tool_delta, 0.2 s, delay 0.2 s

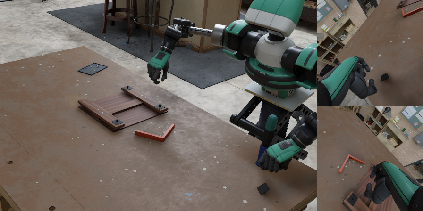R 46 781 1691, 0 100 0, -57 0 -82, 8, tips 17 31 107, 18 64 108, 6 43 74, -10 40 66, -21 39 59. L 432 849 1172, -1 100 5, 99 0 16, 13, tips 18 -27 106, 18 -67 108, 6 -44 74, -10 -40 66, -22 -39 59. Base. Camera 1714, 2 47 88, 100 -5 0

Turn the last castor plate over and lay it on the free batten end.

R500500500500500500499i500500500m500500500r500500500l500500500 L496503564500500499501t500501500i500499500m500500500r500500500l500500499
